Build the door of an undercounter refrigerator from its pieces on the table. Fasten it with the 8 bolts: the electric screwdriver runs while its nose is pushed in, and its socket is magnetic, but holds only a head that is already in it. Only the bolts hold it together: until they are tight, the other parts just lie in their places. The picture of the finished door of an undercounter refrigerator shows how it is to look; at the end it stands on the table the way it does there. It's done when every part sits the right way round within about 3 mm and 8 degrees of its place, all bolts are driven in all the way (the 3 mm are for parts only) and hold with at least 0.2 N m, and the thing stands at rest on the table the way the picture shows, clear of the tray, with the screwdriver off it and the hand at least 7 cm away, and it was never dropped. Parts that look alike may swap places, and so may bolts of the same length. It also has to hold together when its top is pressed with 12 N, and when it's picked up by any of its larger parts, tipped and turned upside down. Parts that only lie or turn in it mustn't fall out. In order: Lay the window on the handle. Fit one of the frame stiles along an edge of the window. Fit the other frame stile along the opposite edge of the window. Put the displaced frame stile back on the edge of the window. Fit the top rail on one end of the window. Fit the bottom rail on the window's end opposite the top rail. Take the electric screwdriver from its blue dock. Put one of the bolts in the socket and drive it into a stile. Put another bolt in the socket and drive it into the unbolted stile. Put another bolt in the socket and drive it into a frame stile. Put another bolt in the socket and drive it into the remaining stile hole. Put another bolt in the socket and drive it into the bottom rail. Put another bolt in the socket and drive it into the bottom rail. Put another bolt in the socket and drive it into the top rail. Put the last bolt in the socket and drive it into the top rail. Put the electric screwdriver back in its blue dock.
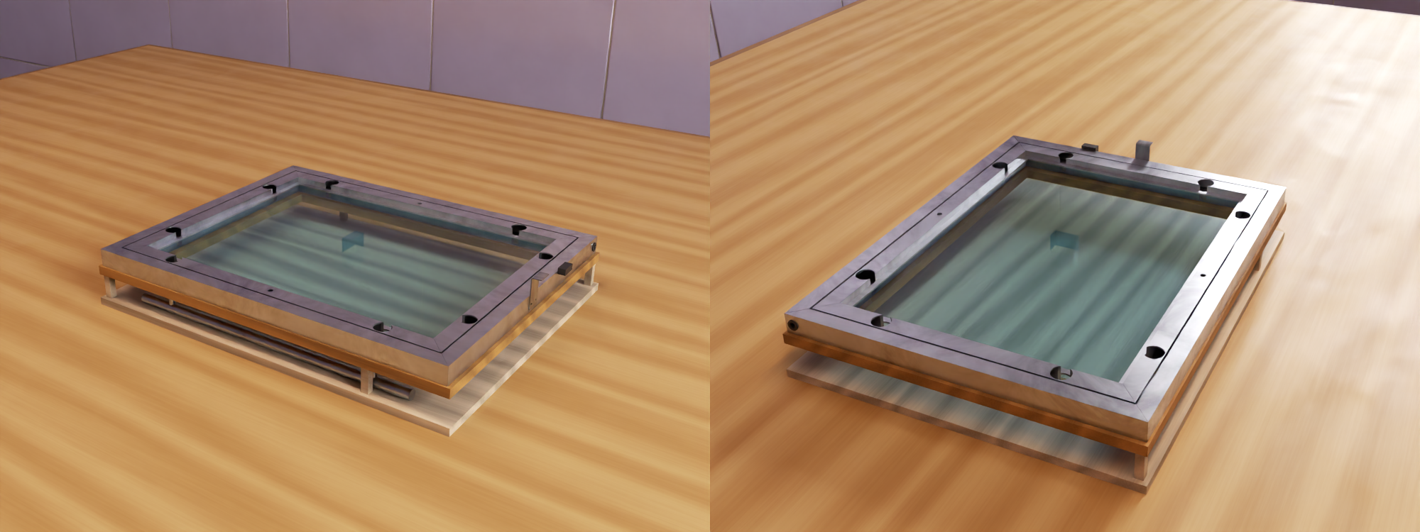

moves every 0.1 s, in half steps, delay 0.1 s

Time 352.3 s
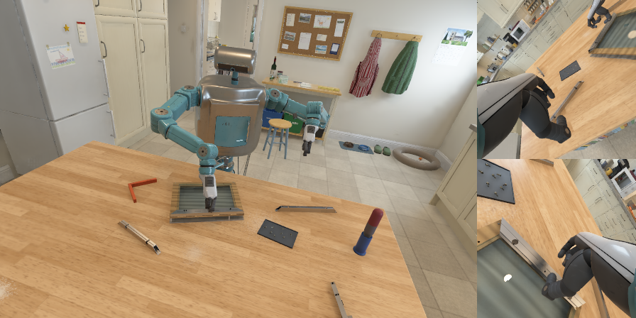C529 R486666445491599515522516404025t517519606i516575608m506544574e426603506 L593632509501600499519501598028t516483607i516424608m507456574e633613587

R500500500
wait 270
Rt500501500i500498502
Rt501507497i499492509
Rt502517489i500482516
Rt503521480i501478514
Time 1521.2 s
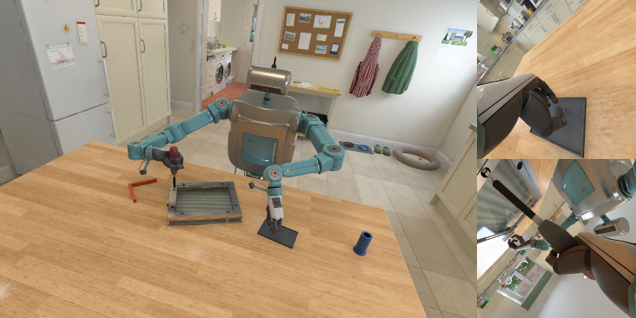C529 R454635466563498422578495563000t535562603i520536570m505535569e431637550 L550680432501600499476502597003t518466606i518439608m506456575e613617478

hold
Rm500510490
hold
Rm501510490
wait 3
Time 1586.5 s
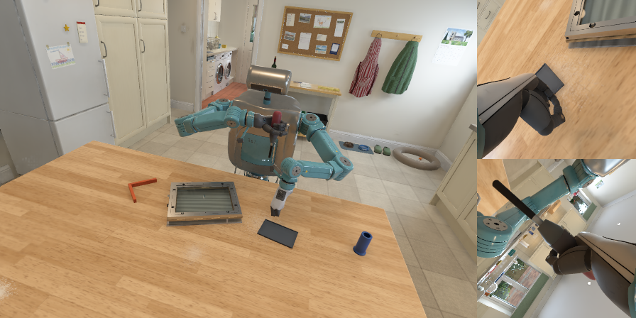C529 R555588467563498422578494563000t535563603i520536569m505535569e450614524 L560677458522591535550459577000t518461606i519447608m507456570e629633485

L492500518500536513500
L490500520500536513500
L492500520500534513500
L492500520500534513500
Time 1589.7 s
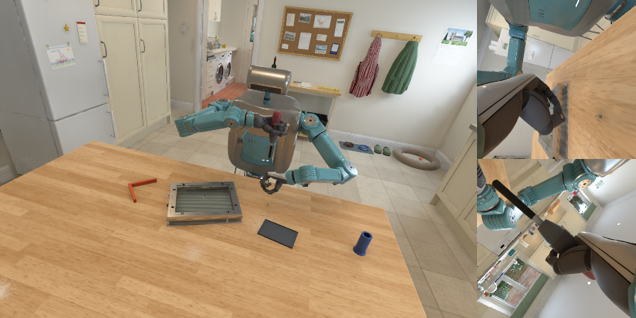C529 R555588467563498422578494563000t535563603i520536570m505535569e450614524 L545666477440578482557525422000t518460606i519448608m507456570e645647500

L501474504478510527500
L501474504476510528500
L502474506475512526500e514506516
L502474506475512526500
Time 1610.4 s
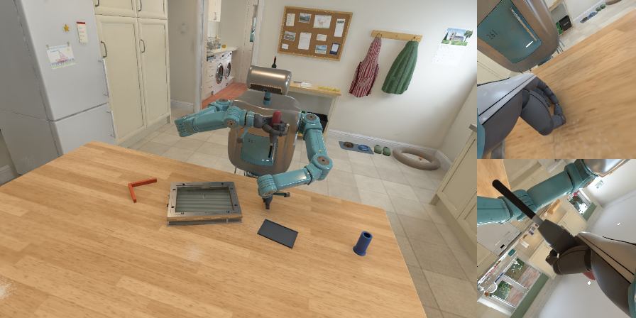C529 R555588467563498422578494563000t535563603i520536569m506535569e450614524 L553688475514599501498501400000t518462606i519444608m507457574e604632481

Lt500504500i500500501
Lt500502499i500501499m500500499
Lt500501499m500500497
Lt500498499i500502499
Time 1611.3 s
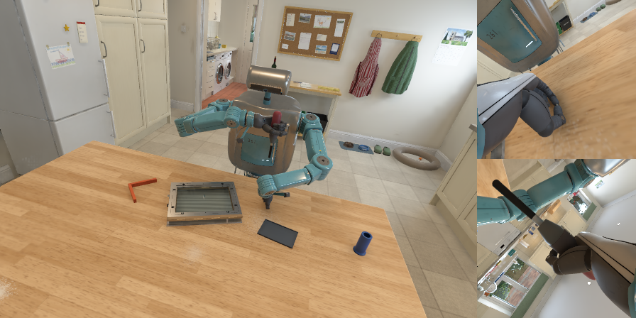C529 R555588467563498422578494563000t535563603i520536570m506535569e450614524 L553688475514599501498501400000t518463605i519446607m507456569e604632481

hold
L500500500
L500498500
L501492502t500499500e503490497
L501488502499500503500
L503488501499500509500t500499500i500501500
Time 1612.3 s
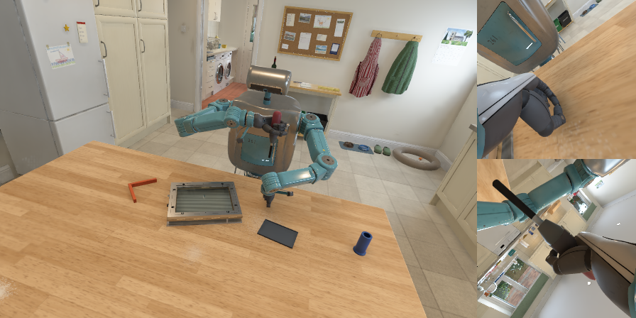C529 R555588467563498422578494563000t535563603i520536570m506535569e450614524 L553686475497600500498500400000t518463606i519447607m507456568e613632481

L503498501501500532500t500499500
L504500499501500532500i500502500
L504500499501500532500
Rm499509490 L504500501501500532500t500498499
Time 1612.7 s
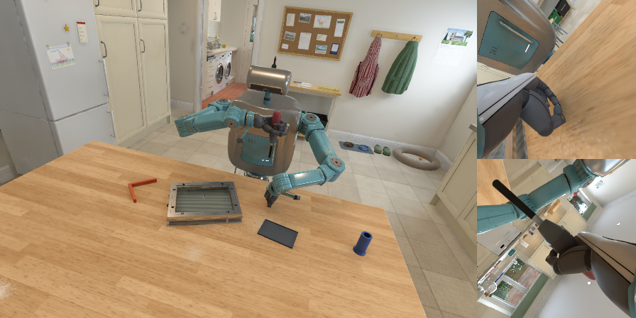C529 R555588467563498422578494563000t535563603i520536570m506535569e450614524 L552686475474597501498501400000t518463606i519447608m507456568e622635483

L503500501501500532500
L503500501501500532500e538510516
Rm500509490 L502502499500500530500
L502500499501500532500
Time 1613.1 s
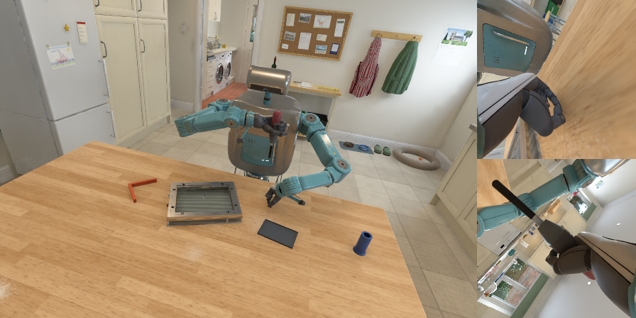C529 R555588467563498422578494563000t535563603i520536570m505535569e450614524 L552685475453588501497500400000t517463606i519447608m507456568e630638487

L503500501501500532500
Ri501510486 L504500501501500532500
L504502501501500532500i500502499
L503504501502500529500
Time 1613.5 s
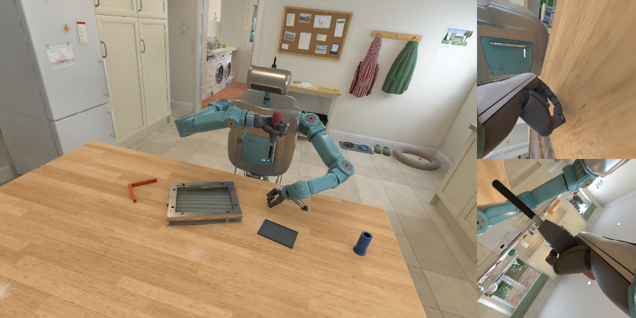C529 R555588467563498422578494563000t535563603i520536569m505535569e450614524 L552685475434575502497500400000t517463606i519447608m507456568e637642491

L503504501501500527500
Rm501509490 L502504499500500519500
L500504500500500511500
L498502501
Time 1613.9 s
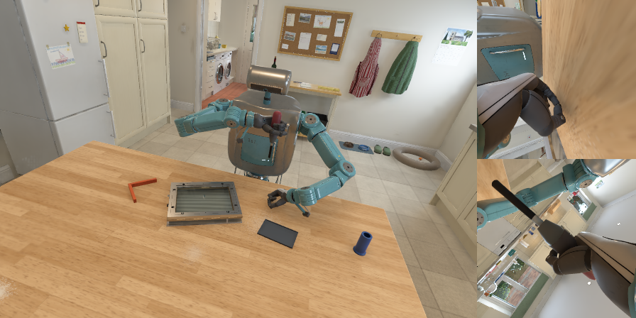C529 R555588467563498422578494563000t535563603i519536569m505535569e450614524 L552685475424565502497500400000t517463606i519447608m507456568e639645494

L501502502
hold
hold
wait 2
Lt500499500i500501499
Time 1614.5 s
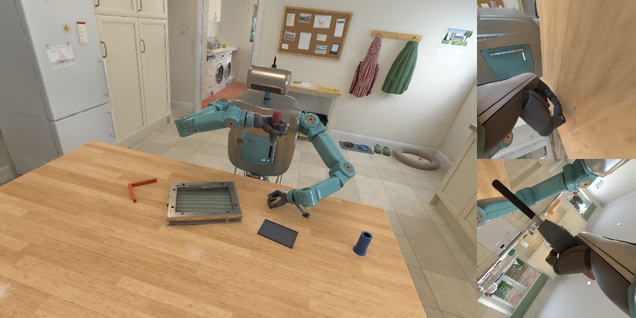C529 R555588467563498422578494563000t535563603i520536569m506535569e450614524 L551686475424564502497500400000t517463606i519447608m507456568e639645495

Ri502511486 Li500501500
Lt500501500i500499500
Lt500502500i500498500
Lt500503500i500497500
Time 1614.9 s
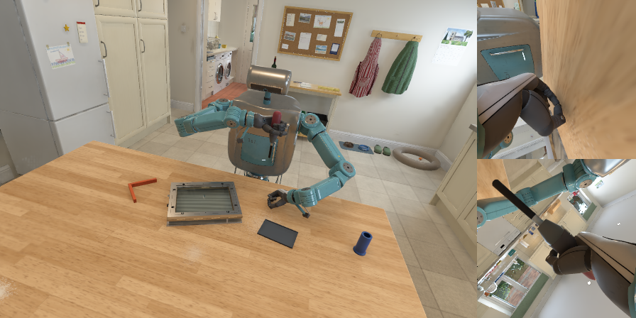C529 R555588467563498422578494563000t535563603i520536569m506535569e450614524 L551686475424565502497500400000t517464606i519446608m507456568e639645495

Lt500504500i499495500m500500501
Rm500509490 Lt500504500i499493500m500500502
hold
Lm500500502
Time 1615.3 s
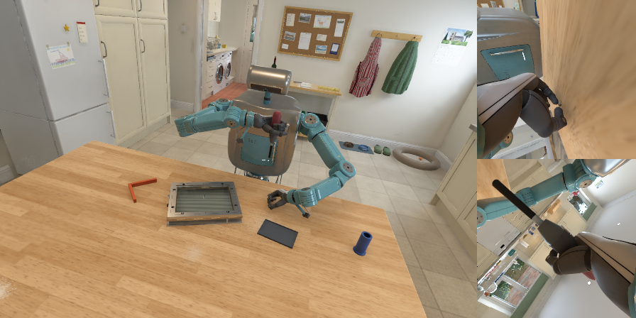C529 R555588467563498422578494563000t535563603i520536569m506535569e450614524 L551686475424565502497500400004t517467606i518440608m507457570e639645494

Lm500500502
hold
Lm499500502
Lm499500502
Lm500500502
L500500500501500497500m500500502
L500496500500500489500
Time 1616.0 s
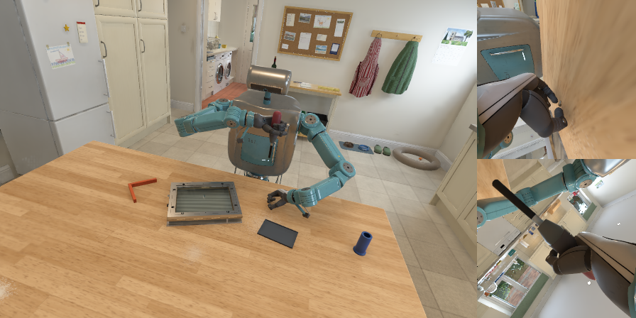C529 R555588467563498422578494563000t535563603i520536569m506535569e450614524 L551686475424565502497500400005t517468606i518438608m506457573e639645494

L497490499499500479500
L496486499499500468500e482470474
L496484499500500464500
L497482499499500462500
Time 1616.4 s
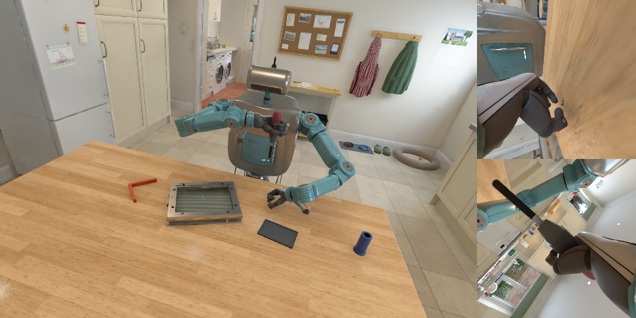C529 R555588467563498422578494563000t535563603i520536569m506535569e450614524 L552684475436577502497501400005t517468606i518438608m506457574e635640490

L498482501498500460500
L496484501498500460500
L496486501499500462500
L496486501501500461500
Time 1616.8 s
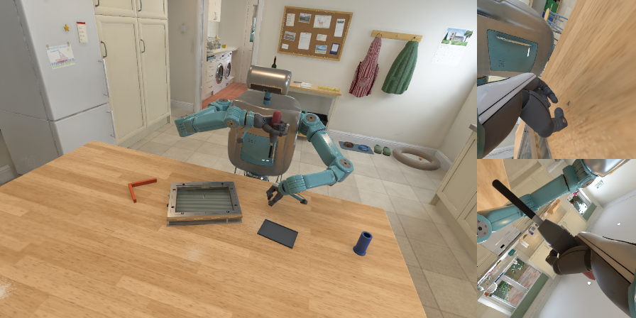C529 R555588467563498422578494563000t535563603i520536569m506535569e450614524 L552681475460592501498500400005t517468606i518438608m506457574e627634484

L496484499498500460500
L496486499498500460500
Rm499509490 L496488501500500464500
L496490501500500470500e455478488
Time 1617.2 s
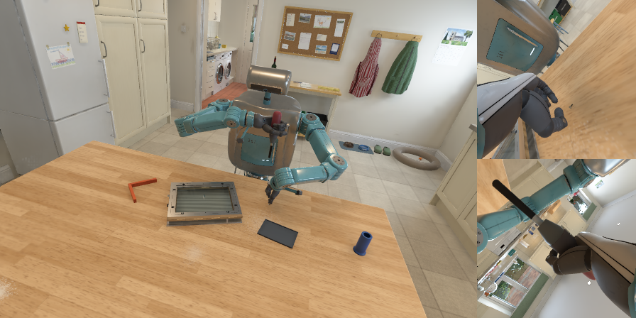C529 R555588467563498422578494563000t535563603i520536569m506535569e450614524 L553679475488599501498501400005t517468606i518438608m506457574e616630481

L496494499499500479500
hold
L500500500
Rm500509490 L502498499500500500500
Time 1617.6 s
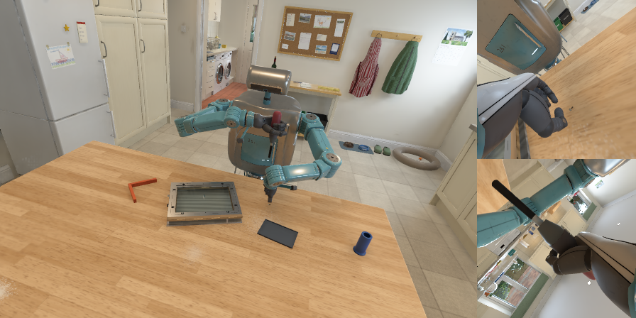C529 R555588467563498422578494563000t535563603i520536569m505535569e450614524 L553678475500600500498500400005t517468606i518438608m506457574e612628480

Ri502511487
Rm501509490
hold
hold
hold
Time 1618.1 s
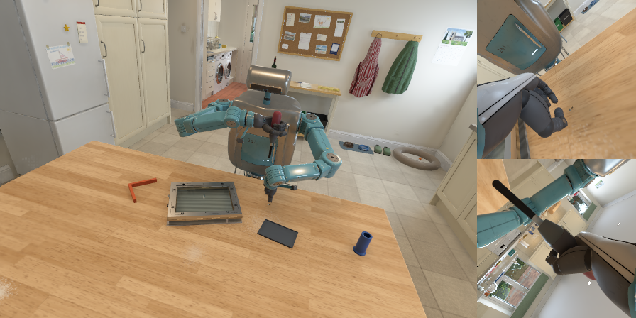C529 R555588467563498422578494563000t535563603i520536569m506535569e450614524 L553677474500600500498500400005t517468606i518438608m506457574e612627480

hold
hold
hold
hold
hold
hold
hold
hold
hold
hold
hold
hold
hold
hold
hold
hold
hold
Ri501510486
hold
hold
hold
hold
Rm500509490
hold
hold
hold
hold
hold
hold
hold
hold
Ri502511486
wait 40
Ri502511487
hold
hold
hold
hold
hold
hold
hold
hold
hold
hold
hold
hold
hold
hold
hold
hold
hold
hold
hold
hold
hold
hold
Ri501510486
hold
hold
hold
hold
hold
hold
hold
hold
hold
hold
hold
hold
hold
hold
hold
hold
Ri502511486
hold
hold
hold
hold
hold
hold
hold
hold
hold
hold
Rm500509491
hold
hold
hold
hold
hold
hold
hold
hold
hold
Rm500509490
hold
hold
hold
hold
hold
hold
hold
hold
hold
hold
hold
hold
hold
hold
hold
Ri502511487
hold
hold
hold
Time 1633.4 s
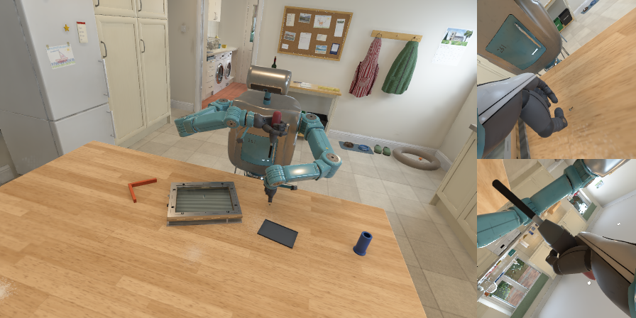C529 R555588467563498422578494563000t535563603i520536569m506535569e450614524 L553677474500600500498500400005t517468606i518438608m506457574e612627480

hold
hold
hold
hold
hold
hold
hold
hold
hold
hold
hold
hold
hold
hold
hold
Ri501510486
hold
hold
hold
hold
hold
hold
hold
hold
hold
hold
hold
hold
Ri502511486
hold
Rm501509490
hold
hold
hold
hold
Rm500509490
hold
hold
hold
hold
hold
hold
hold
hold
hold
hold
hold
Rm499509490
hold
hold
hold
hold
hold
Rm501509490
hold
hold
hold
hold
hold
hold
hold
hold
hold
hold
hold
hold
hold
Rm500509490
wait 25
Rm499509490
hold
hold
hold
hold
Ri502511487m501509490
hold
hold
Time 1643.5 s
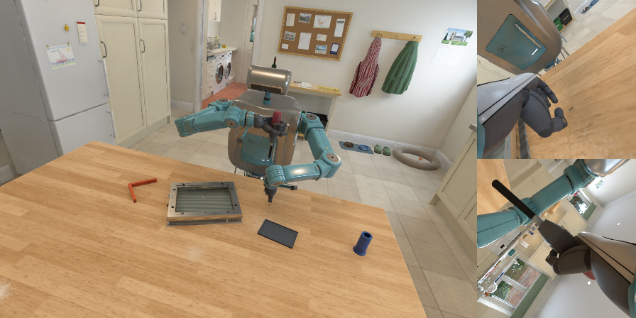C529 R555588467563498422578494563000t535563603i520536570m506535569e450614524 L553677474500600500498500400005t517468606i518438608m506457574e612627480

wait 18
Ri501510486
hold
hold
Rm500509489
hold
hold
hold
hold
Rm500509490
hold
hold
hold
hold
hold
hold
Ri502511487
hold
hold
hold
hold
hold
hold
hold
hold
hold
hold
hold
Rm500510491
hold
hold
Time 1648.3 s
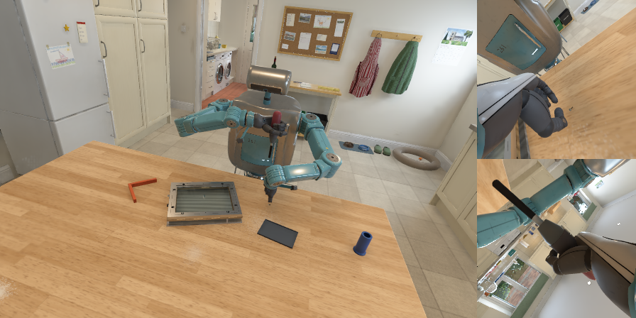C529 R555588467563498422578494563000t535563603i520536570m505535569e450614524 L553677475500600500498500400005t517468606i518438608m506457574e612627480

Rm500509490
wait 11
L501500502500496500500t500498499i500502499m500500499
L503498501500492500500m500500497
L504496501500486500500
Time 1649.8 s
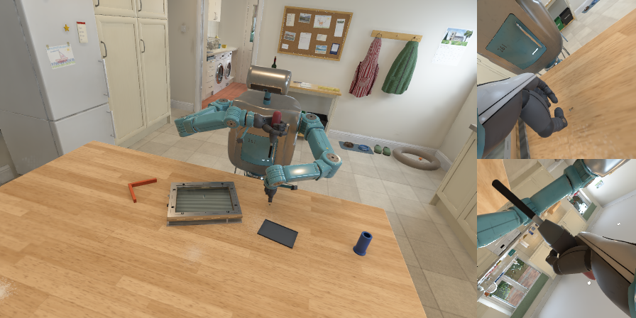C529 R555588467563498422578494563000t535563603i520536570m505535569e450614524 L553677475500600500501500400004t517467605i518439607m506457573e613628480

L506494500500480500500m500500497
Ri502510486m501509490 L509492501500474500500t500500501i500499501m500500502
L509494501500472500500i500499501
L509502501500474500500
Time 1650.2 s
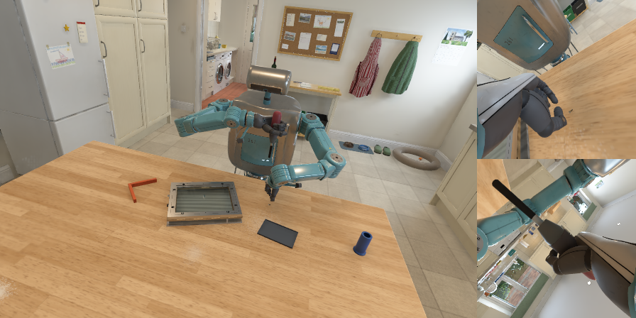C529 R555588467563498422578494563000t535563603i520536569m506535569e450614524 L555676475500600500519500402003t517466606i518439608m506457573e618628480

L506510500500480500500
Rm500509490 L504518499500488500500
L502520499
L502518499
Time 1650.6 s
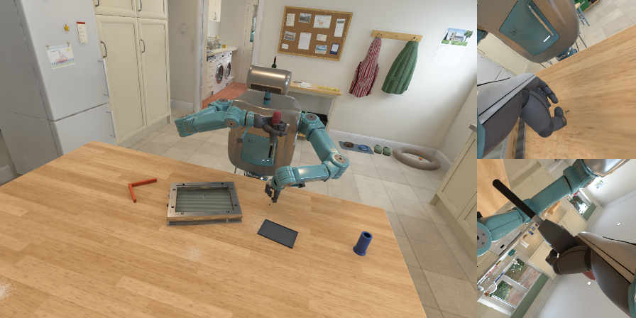C529 R555588467563498422578494563000t535563603i520536569m506535569e450614524 L556679475500600500528500404003t517466606i518439608m506457574e621630482

L500514500500500500500
L500508500
hold
hold
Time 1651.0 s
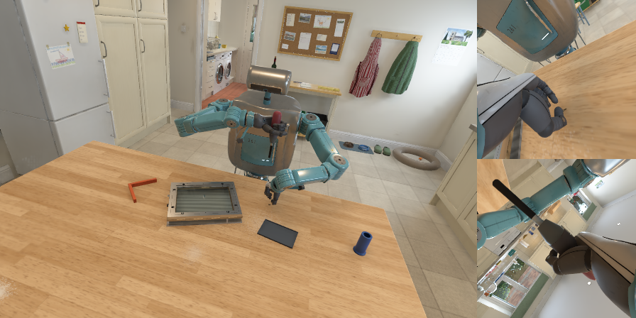C529 R555588467563498422578494563000t535563603i520536569m506535569e450614524 L556681475500600500528500404003t517466606i518439608m506457574e621631482

hold
hold
hold
Rm499509490
Ri501510486
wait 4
Rm501509490
hold
hold
hold
L501502502
L501506502500498500500
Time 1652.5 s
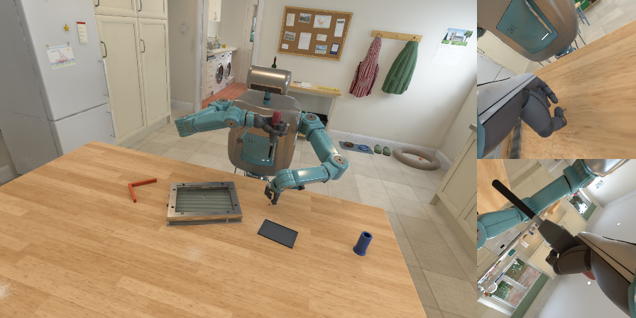C529 R555588467563498422578494563000t535563603i520536569m506535569e450614524 L556681475500600500528500404003t517466606i518439608m506457574e621631482

L499510503500496500500
L498516501500494500500
L498522501500494500500e505504502
L499526503500494500500
